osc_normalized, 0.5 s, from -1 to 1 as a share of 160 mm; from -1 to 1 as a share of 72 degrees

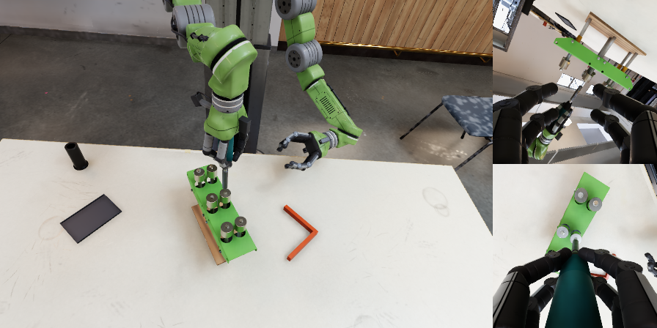R 630 2 1081, 1 -1 -100, -84 54 -1, 6, tips 18 -11 145, 18 12 145, -18 12 145, -18 -11 145. L 458 186 916, 50 -87 0, 75 43 -50, 42, tips 18 29 147, 18 -29 147, -18 -29 146, -18 29 147. Base. Camera 1100 26 1591, -66 4 -75, -2 100 7

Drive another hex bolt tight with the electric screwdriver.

[-0.192, -0.104, 0.093, 0.001, 0.002, 0.016, 1.00, 0.000, 0.000, 0.000, 0.000, 0.000, 0.000, 0.000, 0.000, 0.000, 0.000, 0.000, 0.000, 0.000, 0.000, 0.000, 0.000, 0.000, 0.000, 0.34, 0.000, 0.000, 0.000, 0.000, 0.000, 0.000, 0.000, 0.000, 0.000, 0.000, 0.000, 0.000, 0.000, 0.000, 0.000]
